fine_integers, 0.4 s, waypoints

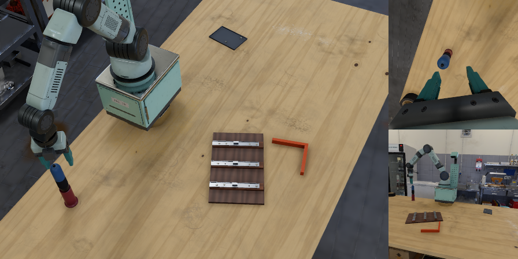R 35 -480 258, -3 5 -100, 79 62 0, 62. Camera 917 -1001 1465, -37 53 -77, 86 51 -6
3466,-47975,25754,-13513,-27807,-445,6185

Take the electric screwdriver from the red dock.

188,-48029,25311,-13300,-28438,9,6185
